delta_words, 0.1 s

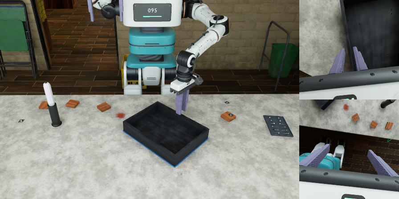R -206 355 1237, 0 100 0, -100 0 -1, 128. L 148 698 958, 0 100 0, -70 0 -72, 28. Base. Camera 781, 0 56 83, 100 0 0

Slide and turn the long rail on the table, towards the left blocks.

R right 0 L down 17 B500500500
